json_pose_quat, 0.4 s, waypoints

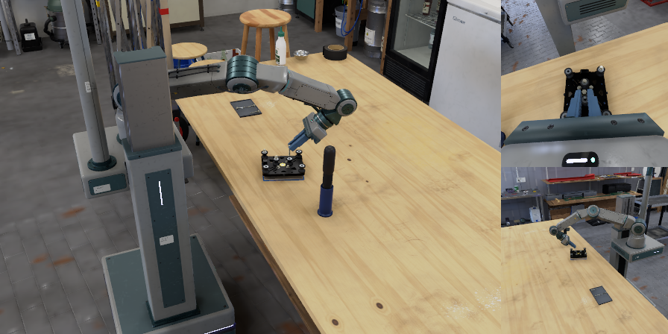R -168 -467 104, 23 69 -69, 95 -30 1, 11. Base. Camera -1564 210 1006, 79 -30 -54, -36 -93 -1
{"arm": {"position": [-0.168, -0.467, 0.104], "rotation": [0.229, -0.740, -0.545, -0.321], "gripper": 0.011}, "base": [0.000, 0.000, 0.000]}

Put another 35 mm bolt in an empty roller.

{"arm": {"position": [-0.169, -0.467, 0.097], "rotation": [0.230, -0.739, -0.546, -0.319], "gripper": 0.000}}
